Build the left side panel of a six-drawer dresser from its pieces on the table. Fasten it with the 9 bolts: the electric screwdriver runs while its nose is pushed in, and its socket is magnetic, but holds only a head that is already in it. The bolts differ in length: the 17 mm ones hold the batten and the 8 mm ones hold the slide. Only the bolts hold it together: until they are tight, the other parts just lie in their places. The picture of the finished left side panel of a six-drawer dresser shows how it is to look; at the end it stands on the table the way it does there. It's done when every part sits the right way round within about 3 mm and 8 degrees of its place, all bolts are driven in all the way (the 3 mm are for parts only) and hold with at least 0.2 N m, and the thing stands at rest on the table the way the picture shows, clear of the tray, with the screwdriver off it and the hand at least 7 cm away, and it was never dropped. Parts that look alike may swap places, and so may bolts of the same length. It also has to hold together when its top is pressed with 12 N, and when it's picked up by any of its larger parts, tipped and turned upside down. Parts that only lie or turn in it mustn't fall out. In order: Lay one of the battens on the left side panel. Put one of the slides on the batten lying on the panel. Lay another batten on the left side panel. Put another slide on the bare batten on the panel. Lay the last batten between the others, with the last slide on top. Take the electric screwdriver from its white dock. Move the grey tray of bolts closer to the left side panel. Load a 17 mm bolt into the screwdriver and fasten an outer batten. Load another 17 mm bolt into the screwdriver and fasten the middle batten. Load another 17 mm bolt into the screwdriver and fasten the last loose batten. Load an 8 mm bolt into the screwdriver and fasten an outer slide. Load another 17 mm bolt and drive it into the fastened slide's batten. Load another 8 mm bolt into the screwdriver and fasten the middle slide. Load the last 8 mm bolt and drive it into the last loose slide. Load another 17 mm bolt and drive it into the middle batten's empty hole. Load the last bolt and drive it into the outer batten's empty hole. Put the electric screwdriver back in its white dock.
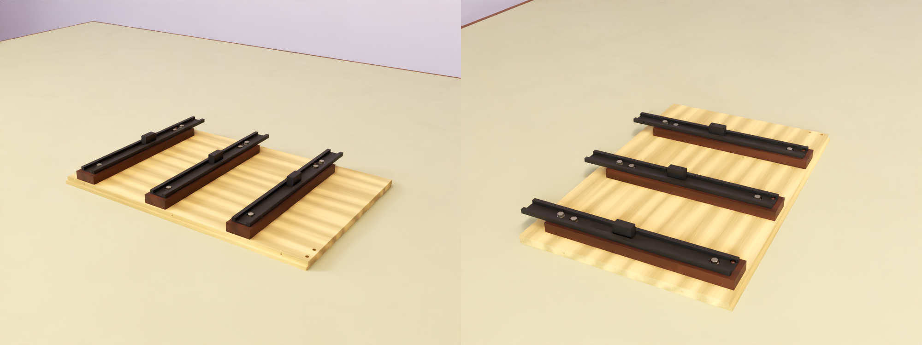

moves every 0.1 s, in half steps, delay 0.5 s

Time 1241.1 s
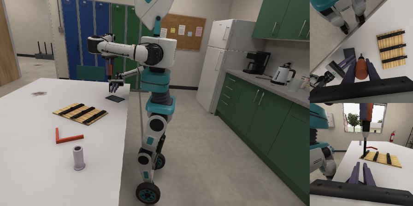C524 R421627569505526403401515499014e488581643 L417588554499600501454500411035e419528480

R495520518565510483503 L460514440
R493522522565518490500 L455512439e507500452
R491522523565524497496 L454512442
R488522522564528506500 L460512447
R486522522559532513500 L467514454
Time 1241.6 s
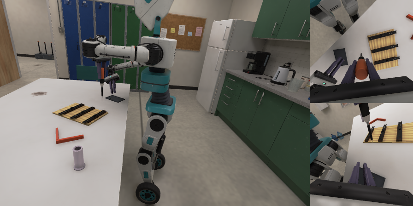C524 R421631572527563427412546507014e473570643 L407592537499600501454501411035e419531465

R486522522554534520500 L477518465
R487524521545530521500 L487520477
R490528514531522518500 L495520489
R496528508518514512500 L498520497
R499522503 L501516502
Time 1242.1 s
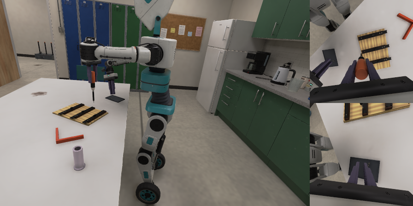C524 R418637578519594471419531550013e465559643 L395596522499600501454501411035e421533452

R500514500 L501508502
R501508502500500500500
hold
hold
hold
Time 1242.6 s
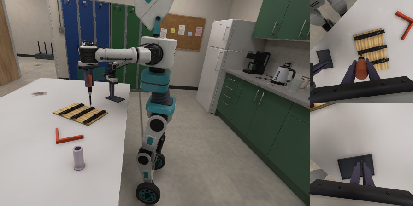C524 R416644582500600499430501571010e461559639 L393602518499600501454500411035e423536448

hold
hold
hold
hold
hold
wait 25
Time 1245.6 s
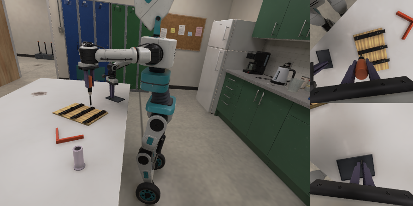C524 R416645582500600499430501571010e462559639 L393603518499600501454500411035e423536448

hold
hold
hold
hold
hold
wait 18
